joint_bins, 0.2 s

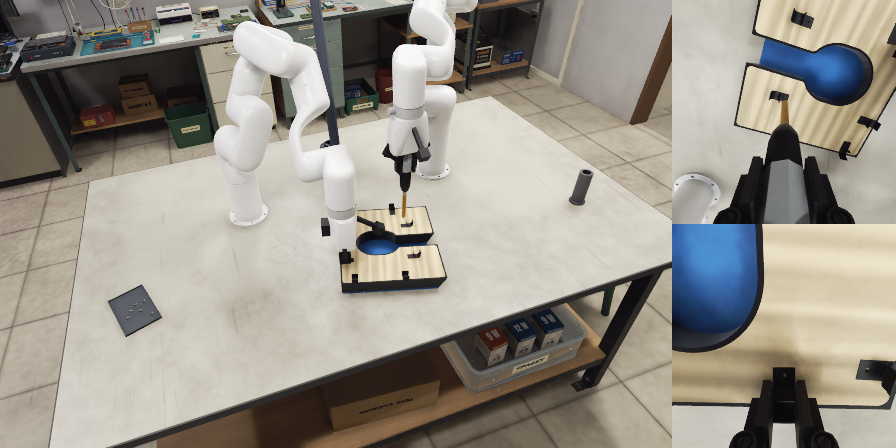R joints -72 -27 103 138 41 43 -73, 415 -121 67, -1 1 -100, 96 -28 -1, 16. L joints 23 -20 16 132 6 69 36, 337 88 254, -2 1 -100, 0 -100 -1, 30. Camera 1276 -384 923, -74 21 -64, 32 95 -6

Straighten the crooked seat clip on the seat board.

128 128 128 128 128 128 128 88 128 128 128 128 128 128 128 0
